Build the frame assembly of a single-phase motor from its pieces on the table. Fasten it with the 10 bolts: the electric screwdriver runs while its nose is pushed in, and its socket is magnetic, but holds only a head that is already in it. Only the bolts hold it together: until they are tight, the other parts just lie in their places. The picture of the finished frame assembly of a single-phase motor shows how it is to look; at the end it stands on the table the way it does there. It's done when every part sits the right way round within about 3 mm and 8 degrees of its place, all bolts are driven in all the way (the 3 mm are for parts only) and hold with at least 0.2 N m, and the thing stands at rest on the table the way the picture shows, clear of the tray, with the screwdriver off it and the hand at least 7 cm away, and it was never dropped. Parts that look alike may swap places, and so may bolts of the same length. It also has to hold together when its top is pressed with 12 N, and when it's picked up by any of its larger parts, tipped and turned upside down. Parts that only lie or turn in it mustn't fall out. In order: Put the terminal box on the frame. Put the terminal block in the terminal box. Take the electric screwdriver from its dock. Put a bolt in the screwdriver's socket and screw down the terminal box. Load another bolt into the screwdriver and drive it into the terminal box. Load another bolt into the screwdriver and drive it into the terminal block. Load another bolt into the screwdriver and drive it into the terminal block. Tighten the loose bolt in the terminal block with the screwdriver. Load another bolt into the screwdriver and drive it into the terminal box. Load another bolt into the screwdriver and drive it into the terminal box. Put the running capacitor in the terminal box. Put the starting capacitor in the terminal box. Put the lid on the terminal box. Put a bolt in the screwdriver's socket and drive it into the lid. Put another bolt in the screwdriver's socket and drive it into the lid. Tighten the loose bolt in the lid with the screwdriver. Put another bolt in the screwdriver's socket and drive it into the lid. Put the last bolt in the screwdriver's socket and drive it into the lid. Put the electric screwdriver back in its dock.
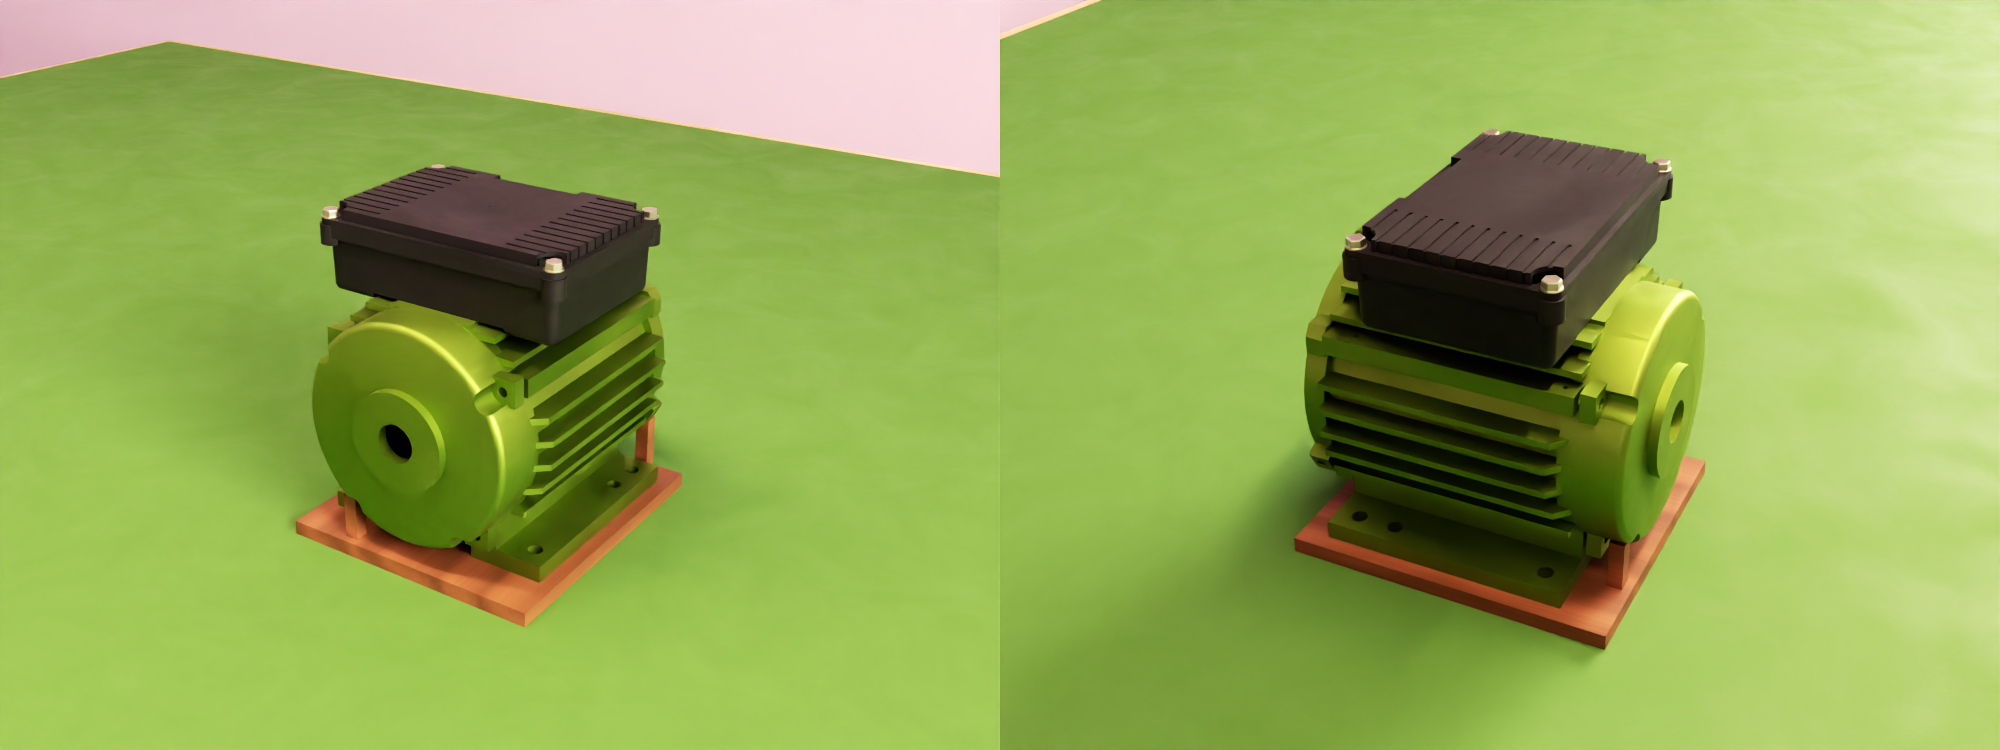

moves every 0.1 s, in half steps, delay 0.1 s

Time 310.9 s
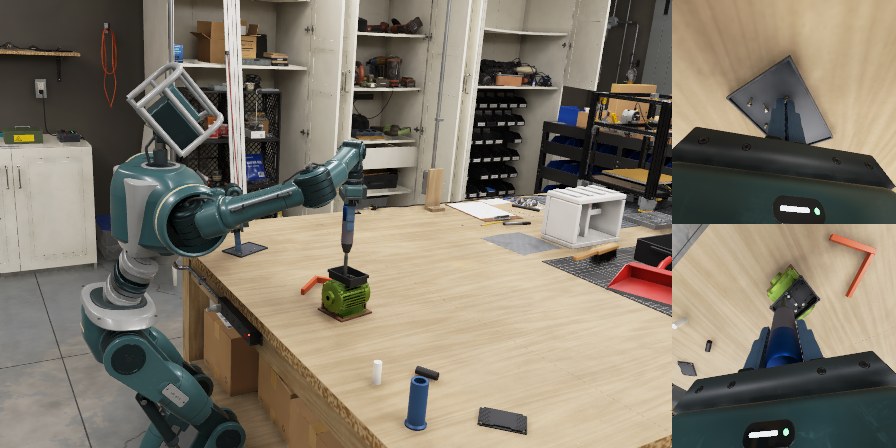C517 R516636697501600500484500599035e493591626 L421703827509600501482501598002e346657798

hold
R500506500
hold
hold
hold
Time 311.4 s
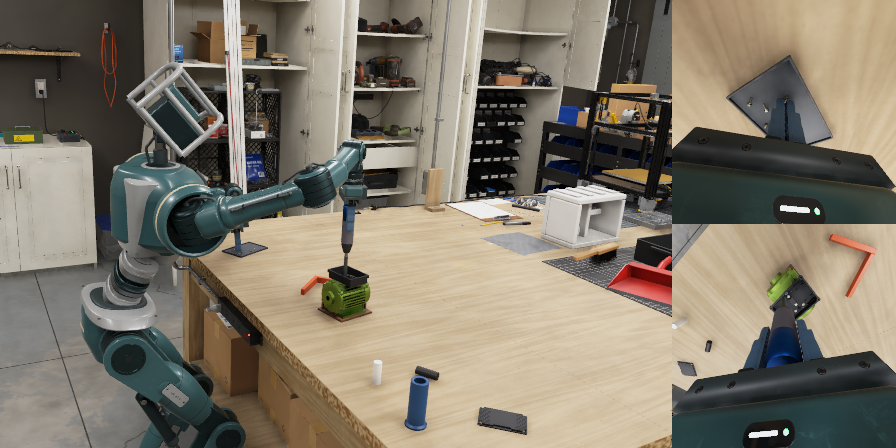C517 R516636697502600500484501599035e493591626 L421703827509600501482501598002e346657799

hold
hold
R500508500 L502488500
L502472498e506504501
R500508500 L503458497500502502500
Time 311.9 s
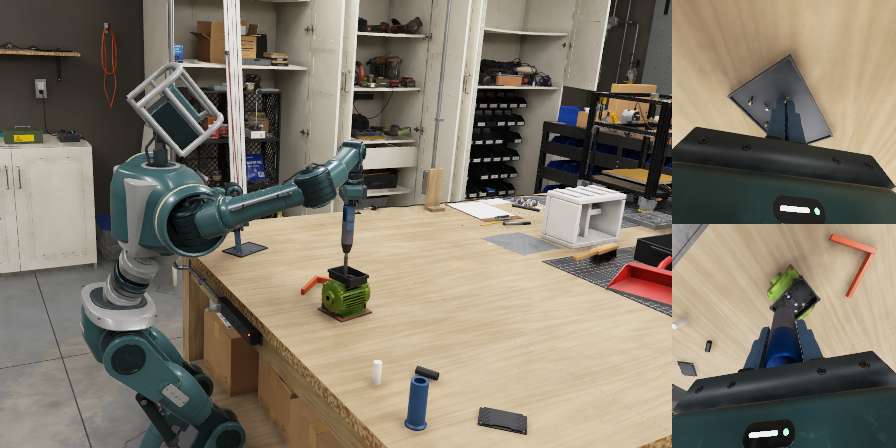C517 R516636697502600500485501599035e493591626 L421699827509600501482501598002e347657799

R500508500 L505454493501508504500
L511454485499520506500
L519462475498534511500
R500508500 L527476463499548515500
L533486456502562518500e551482515
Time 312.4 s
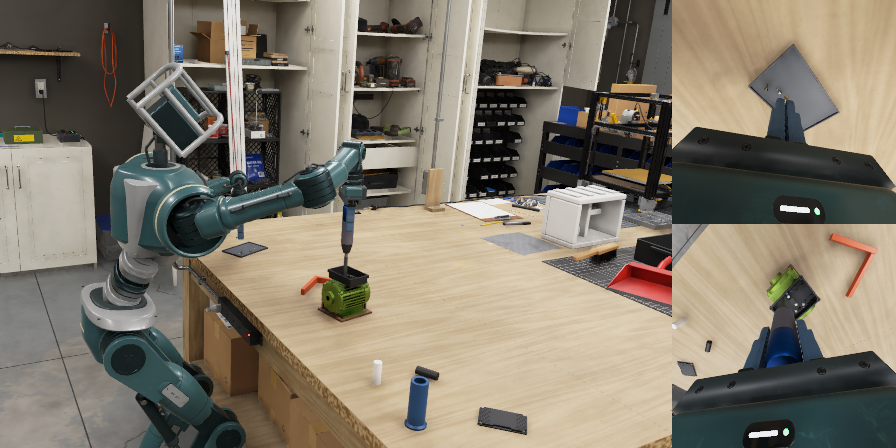C517 R516636697502600500485501599035e493591626 L426689820500600500512500599002e354655802

R500508500 L538490450505572521500e552464521
L538488452507574521500e553452525
L539490456510572518500e552452521
L541492456512572518500e553452517
L543492455514572517500e554452512
